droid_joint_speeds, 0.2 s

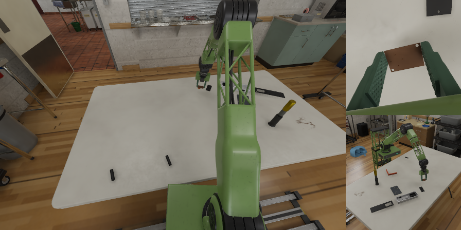R joints 1 49 91 -4 30 15, 987 -17 63, 18 -3 -98, -22 -98 -1, 52. Torso joints 587. Base. Head 2 48. Camera 19 198 746, 67 2 -74, 3 -100 0

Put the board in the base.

[0.00, -0.01, 0.01, 0.00, 0.00, 0.00, 0.55, 0.000, 0.040, -0.158, 0.01, 0.00, 0.00]
